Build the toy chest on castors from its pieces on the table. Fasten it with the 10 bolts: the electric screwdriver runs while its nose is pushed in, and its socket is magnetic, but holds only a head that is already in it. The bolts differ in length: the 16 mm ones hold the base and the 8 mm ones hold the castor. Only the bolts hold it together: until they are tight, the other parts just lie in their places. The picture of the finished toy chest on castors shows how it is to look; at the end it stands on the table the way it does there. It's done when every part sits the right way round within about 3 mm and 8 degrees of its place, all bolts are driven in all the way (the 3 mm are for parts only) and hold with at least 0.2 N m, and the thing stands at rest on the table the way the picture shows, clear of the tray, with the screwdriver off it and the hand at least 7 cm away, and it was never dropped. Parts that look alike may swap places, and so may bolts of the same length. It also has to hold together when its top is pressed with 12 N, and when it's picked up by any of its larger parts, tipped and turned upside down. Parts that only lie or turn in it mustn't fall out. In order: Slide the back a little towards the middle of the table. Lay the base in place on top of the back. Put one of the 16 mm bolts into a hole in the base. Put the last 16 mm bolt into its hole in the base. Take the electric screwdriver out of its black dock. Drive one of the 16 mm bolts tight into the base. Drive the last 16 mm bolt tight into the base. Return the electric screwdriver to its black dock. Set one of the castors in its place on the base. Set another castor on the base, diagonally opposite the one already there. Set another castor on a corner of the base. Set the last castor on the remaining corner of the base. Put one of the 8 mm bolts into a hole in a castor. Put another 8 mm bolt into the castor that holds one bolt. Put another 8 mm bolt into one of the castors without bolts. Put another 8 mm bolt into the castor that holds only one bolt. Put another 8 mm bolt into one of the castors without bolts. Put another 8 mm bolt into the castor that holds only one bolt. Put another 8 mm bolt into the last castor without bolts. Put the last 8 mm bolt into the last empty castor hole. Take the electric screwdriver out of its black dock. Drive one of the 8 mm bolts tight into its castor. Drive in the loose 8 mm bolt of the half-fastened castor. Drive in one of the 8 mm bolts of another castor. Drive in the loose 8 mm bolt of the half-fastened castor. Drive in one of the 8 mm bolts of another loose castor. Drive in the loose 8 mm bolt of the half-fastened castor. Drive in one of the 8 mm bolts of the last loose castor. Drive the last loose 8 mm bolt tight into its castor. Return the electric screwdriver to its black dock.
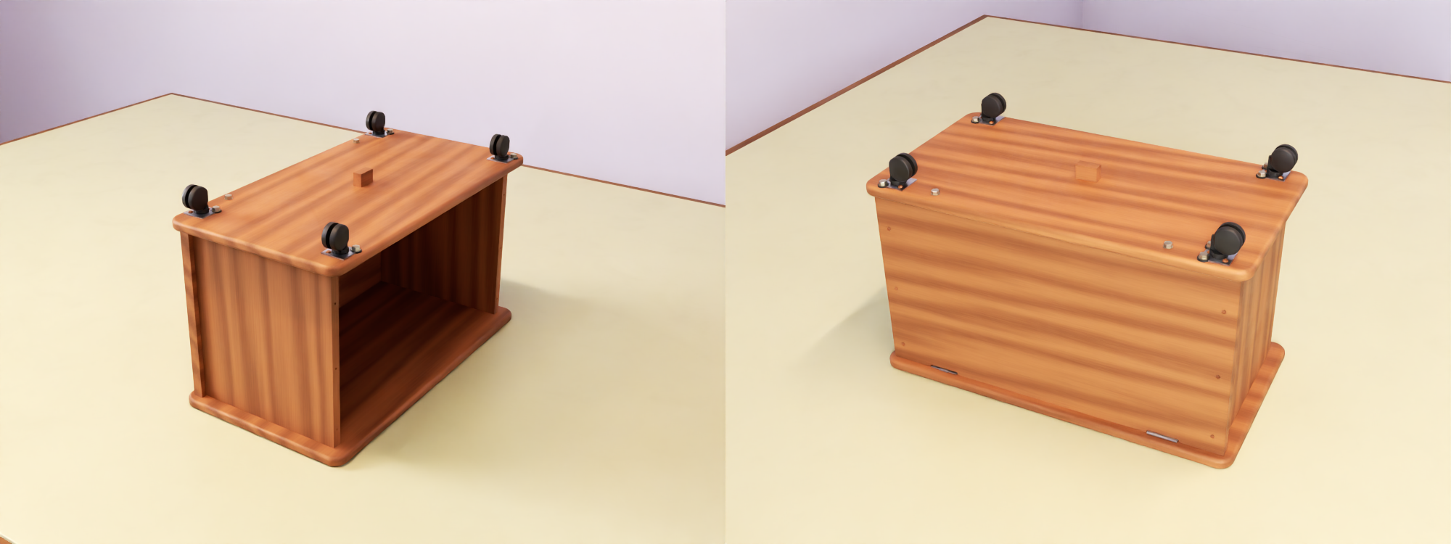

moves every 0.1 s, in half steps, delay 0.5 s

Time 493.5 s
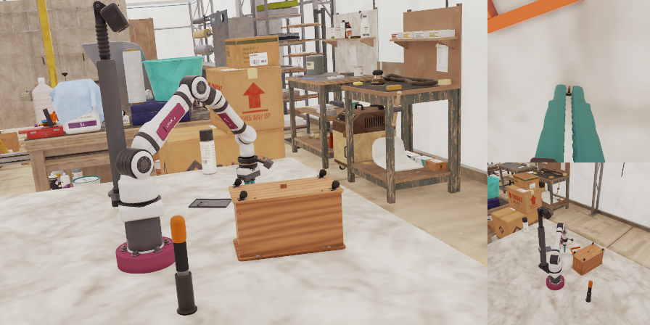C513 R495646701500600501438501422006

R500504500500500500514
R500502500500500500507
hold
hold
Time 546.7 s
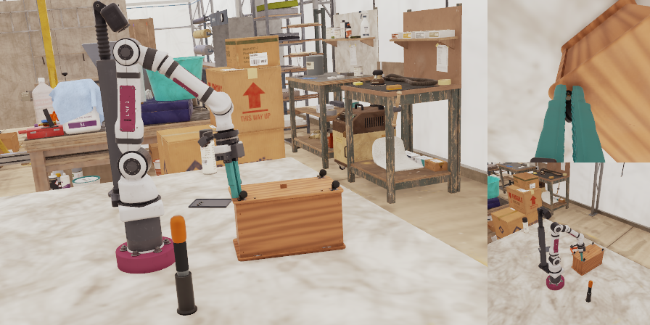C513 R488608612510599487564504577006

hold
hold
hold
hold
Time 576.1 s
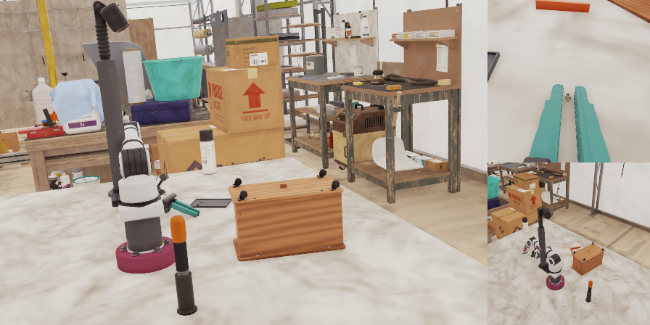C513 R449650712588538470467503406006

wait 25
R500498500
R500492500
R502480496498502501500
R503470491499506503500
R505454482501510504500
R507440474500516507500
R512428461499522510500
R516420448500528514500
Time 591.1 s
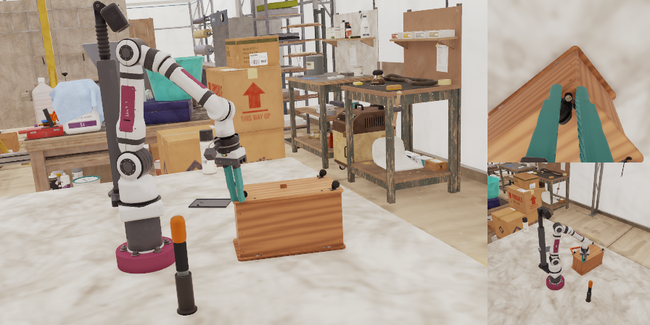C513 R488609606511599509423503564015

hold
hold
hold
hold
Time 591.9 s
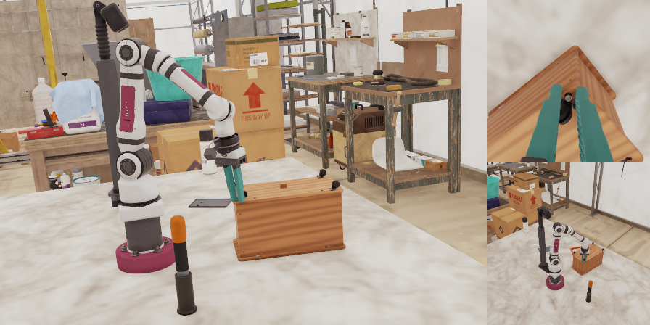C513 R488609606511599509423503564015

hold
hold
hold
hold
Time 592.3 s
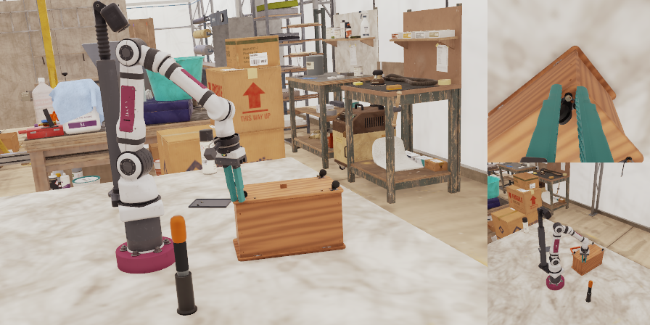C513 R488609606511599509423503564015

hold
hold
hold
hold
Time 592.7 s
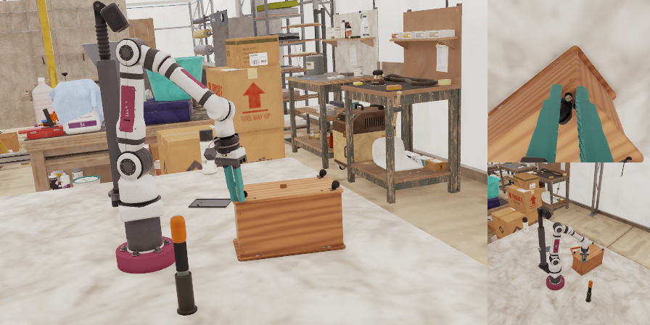C513 R488609606511599509423503564015

hold
hold
hold
hold
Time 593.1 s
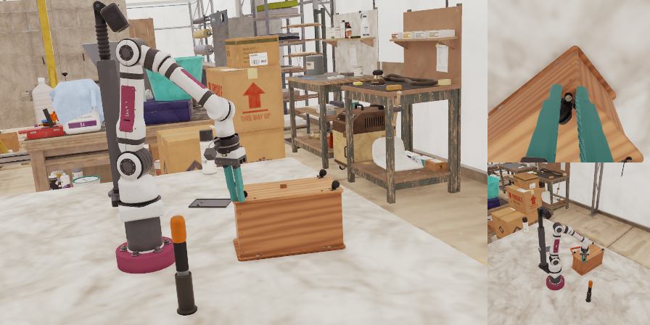C513 R488609606511599509423503564015

hold
hold
hold
hold
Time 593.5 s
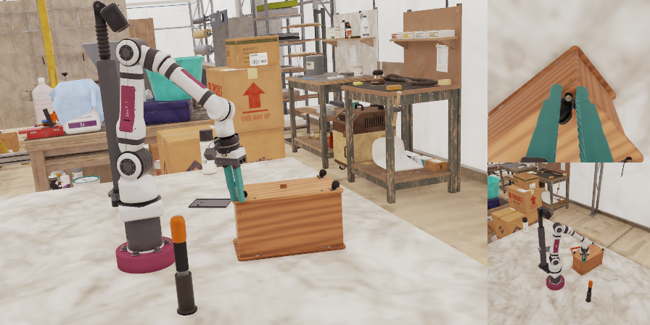C513 R488609606511599509423503564015

hold
hold
hold
hold
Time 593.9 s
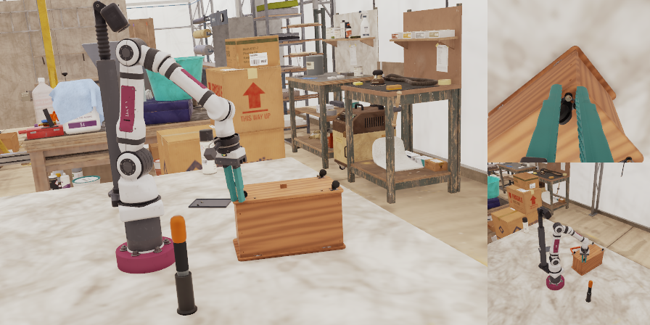C513 R488609606511599509423503564015

hold
hold
hold
hold
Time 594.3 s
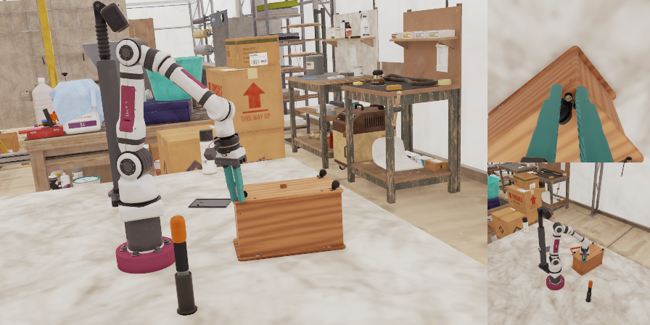C513 R488609606511599509423503564015

hold
hold
hold
hold
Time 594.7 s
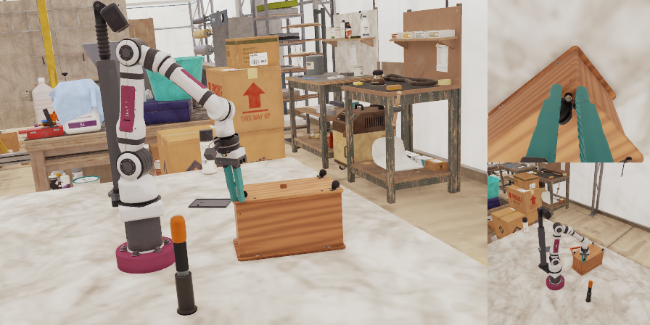C513 R488609606511599509423503564015

hold
hold
hold
hold
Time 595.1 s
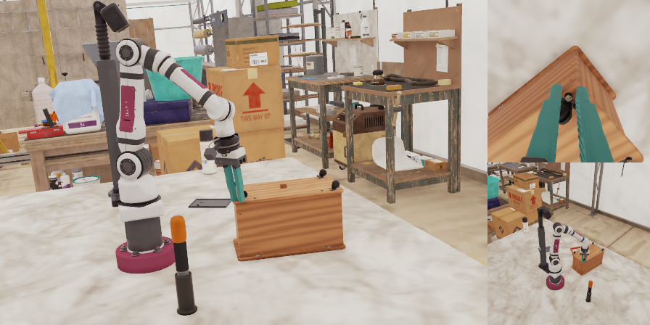C513 R488609606511599509423503564015

hold
hold
R498498501
R498496501
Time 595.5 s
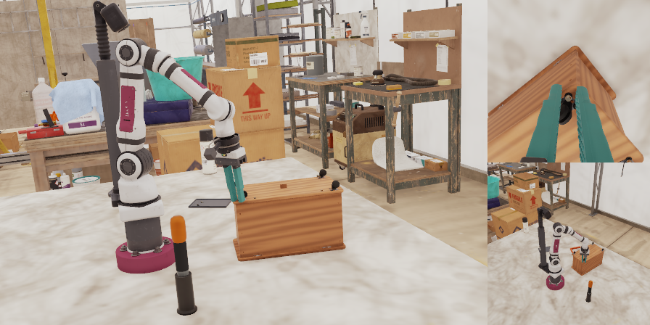C513 R488609606511599509423503564015

R499490498
R499480498
R499470498
R501464502500500500504
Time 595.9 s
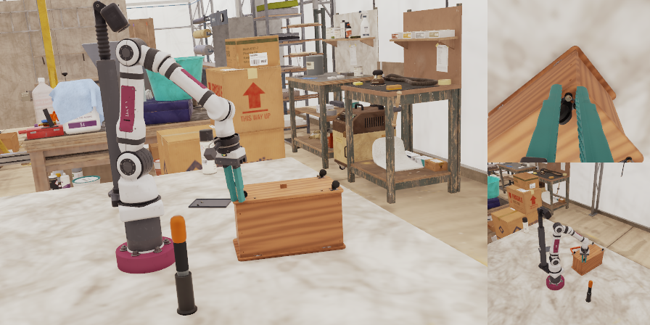C513 R488609606511599509423503564015

R509460510
R518458524
R528464539
R537472555
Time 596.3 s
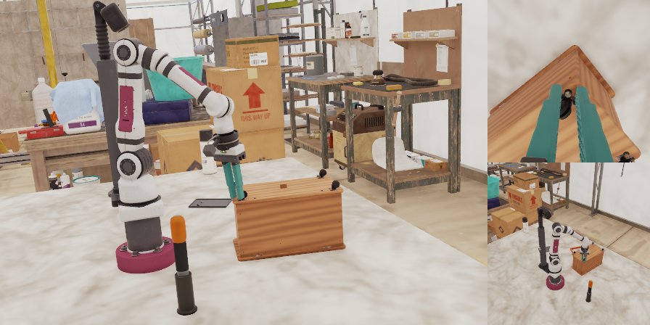C513 R487606606511599509423503564015

R543482575501494502500
R547490591501488502500
R545500602500480500500
R541506607500472500504
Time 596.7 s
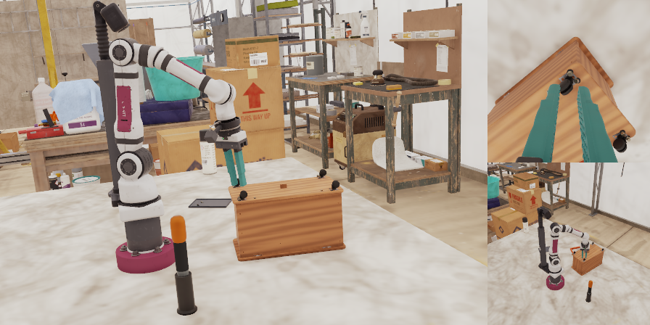C513 R490597609511599508423503564019

R533510613502464499500
R524512614502458499500
R514516614500454500500
R507520614500452500500
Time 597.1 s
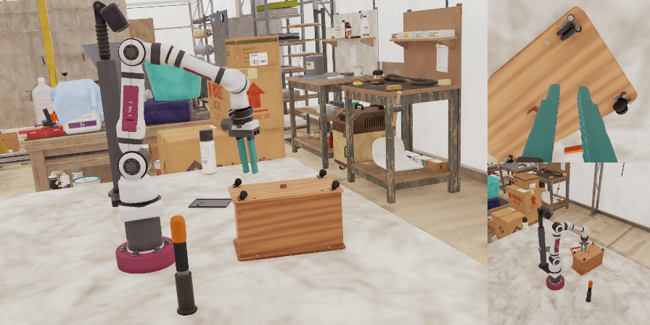C513 R499594625509599507420503559019

R499524614500454500500
R491526612502456499500
R484528609503458501500
R482528609501460502503
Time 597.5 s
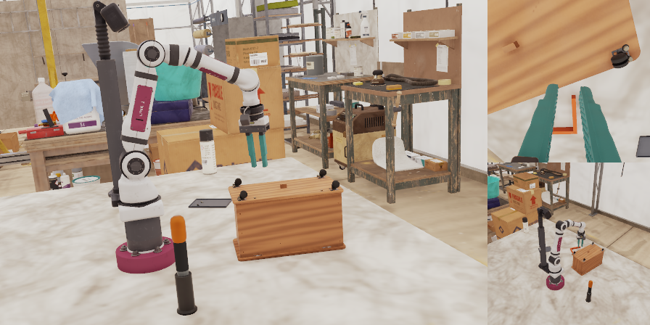C513 R505596648506600507407503536023

R478530607500462500500
R471534604502462499500
R463536602502462499497
R456536599500462500500
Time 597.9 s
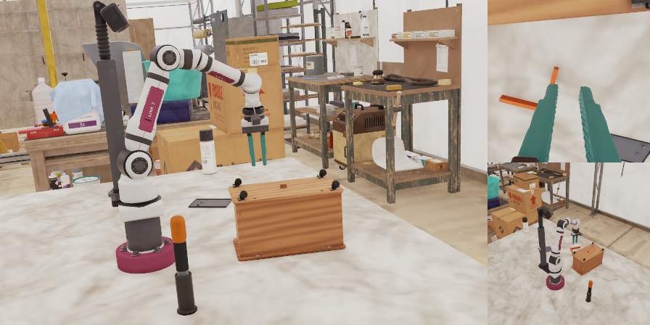C513 R504601671503600507400503505023

R453538595500464500500
R449540592502464499500
R444542588502464499500
R439544585500466500500
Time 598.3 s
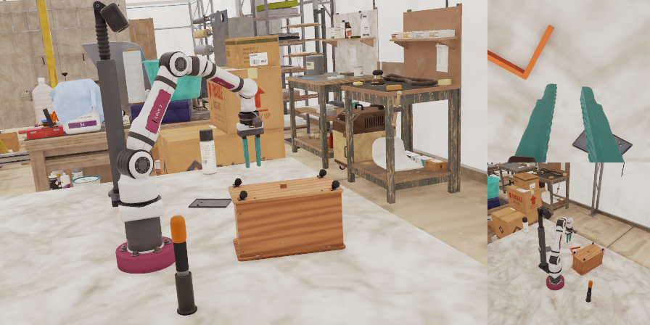C513 R499607692501600506402502478026

R437546581500466500500
R435550580500466500500
R433552576502466499500
R429554574502466499500
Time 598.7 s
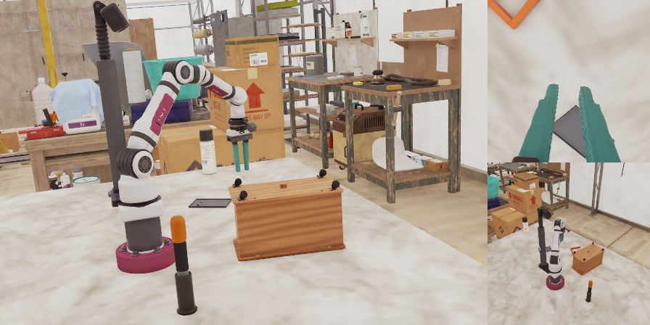C513 R489615712500600504411502454022

R424558570500466500500
R423560564500466500500
R424560556501468502500
R431558549503472501500
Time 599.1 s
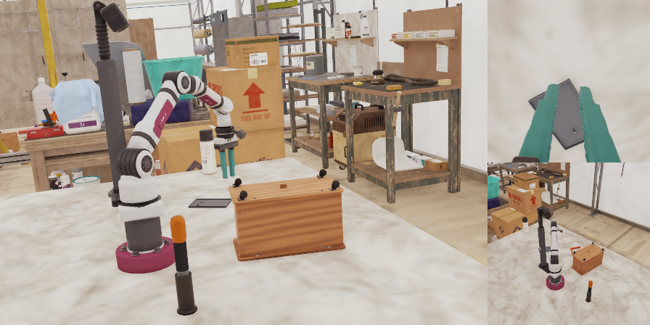C513 R476624728500600502425501434022

R444554538503476501500
R457546529502482499500
R472534519500488500500
R485522510501494502500
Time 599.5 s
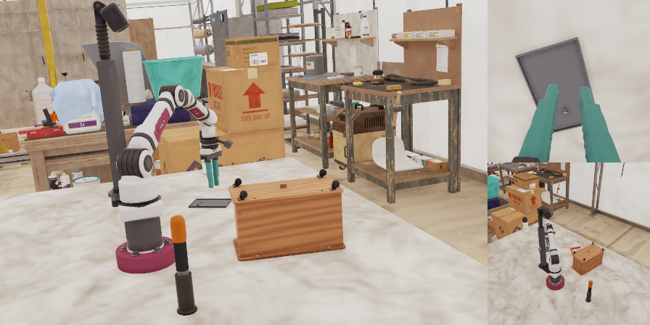C513 R460636742500600501443500418022

R495512503
R498506501
hold
hold
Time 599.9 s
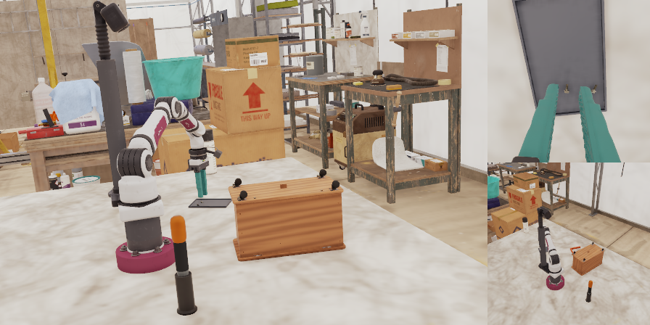C513 R449646749500600500456500410022

R500500500500498500500
hold
hold
hold
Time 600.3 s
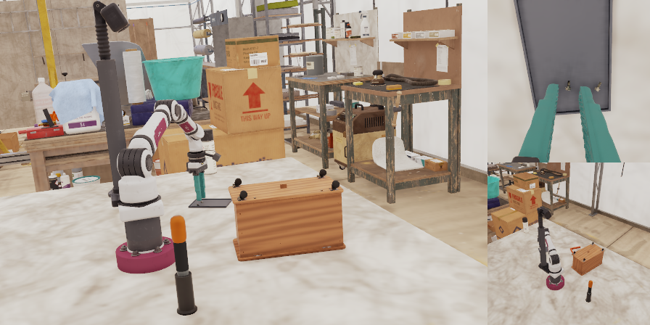C513 R448648749500600501457500410022

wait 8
R501500502500500500497
R501502502500500500507
R500504500500500500490
R500506500
R500508500
R500510500
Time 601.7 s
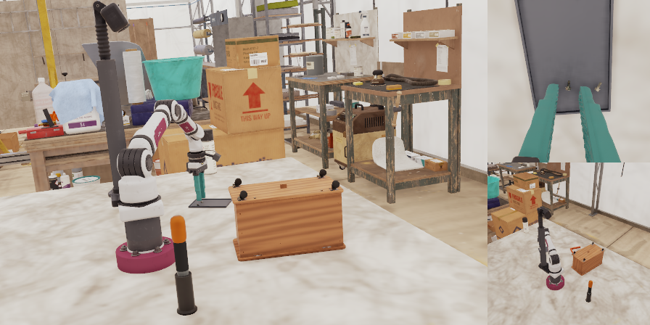C513 R448648749499600501458500409022

R499512498
R498510501
R498508501
R500508500
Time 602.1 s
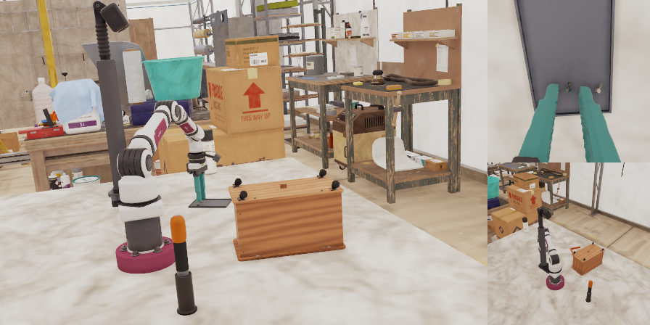C513 R448649750499600501458500409017

R500506500500500500503
hold
R500502500502500499486
R500502500
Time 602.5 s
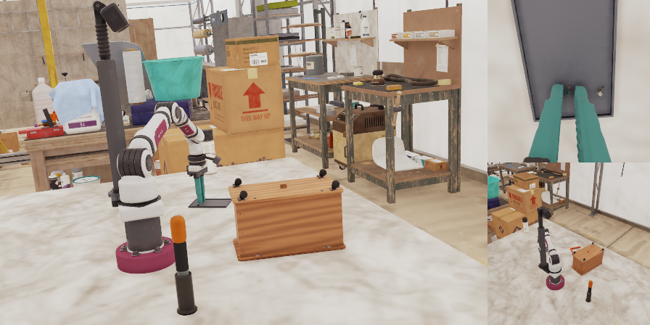C513 R448651750499600501458500409012

hold
hold
hold
hold
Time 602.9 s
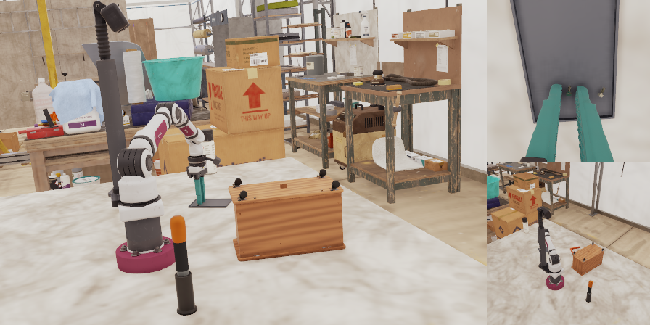C513 R448652750500600501458501409015

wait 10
R500500500
R500496500
R499488496
R501478490498498501500
R503470479498492501500
R506464462500486500500
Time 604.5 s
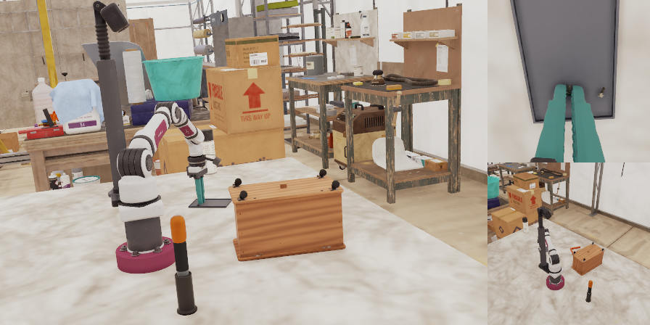C513 R448652750500600501458501409006

R510466443500480500500
R513472426497474499500
R515486415497470499500
R517500411497468499500
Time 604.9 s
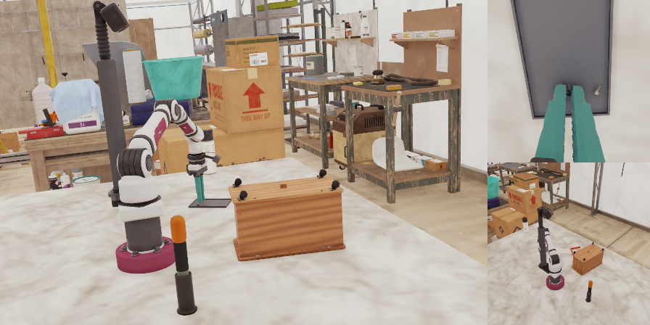C513 R448649748500600501459501409006

R516516417497470499500
R514530431497474499500
R511538449497482499500
R508536468497488499500
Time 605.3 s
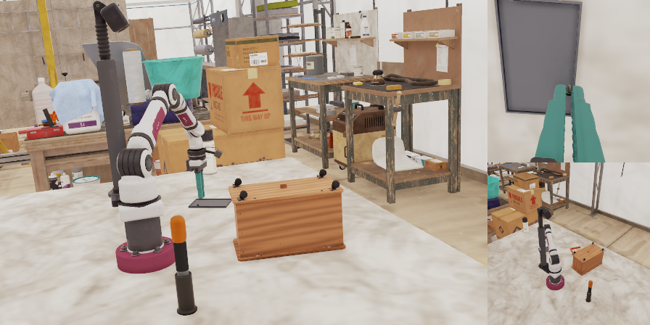C513 R450643736500600502474502403006

R503528483
R500522493500498500500
R499514498
R500508500500500500514
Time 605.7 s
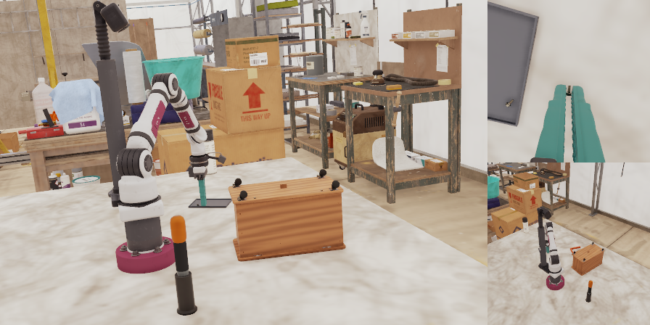C513 R453647720499600501494501400006

R501502502500500500507
hold
hold
R500502500
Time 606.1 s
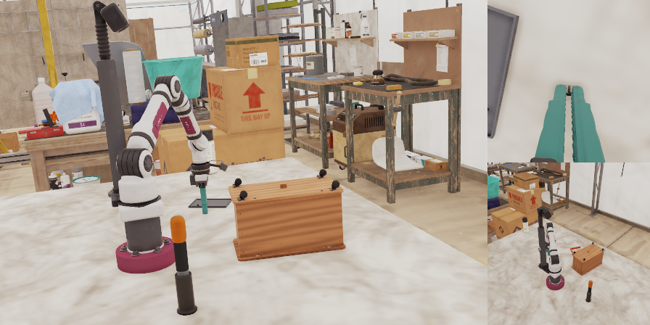C513 R454653717499600500497500400006

hold
hold
hold
hold
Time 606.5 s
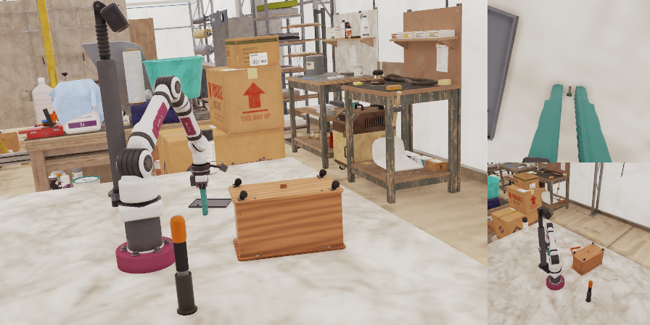C513 R454653717499600500497500400013

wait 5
R500502500500500500505
R500500500
R500496500
R500490500499500496500
R502484499501500490500
R502480499499500484500
R502478499500500478503
R502476499499500469500
R502478499499500462500
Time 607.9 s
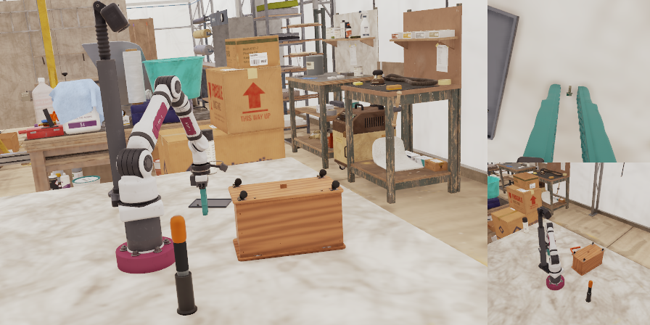C513 R454652717499600501497501400018

R503480501499500455500
R501482502498500451500
R501486502499500445500
R501490502500500442500
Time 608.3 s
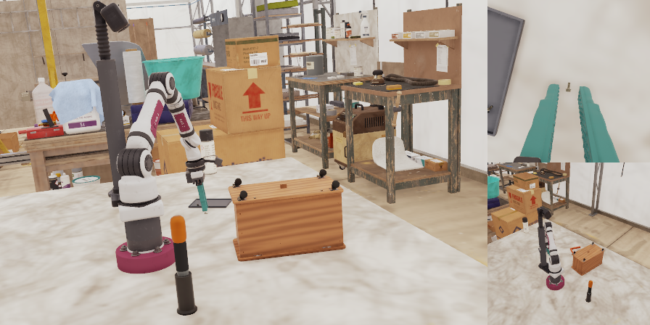C513 R455648717512599501498501400021

R501498502500500440500
R499504503500500440500
R497510502500500442500
R496516501500500447500
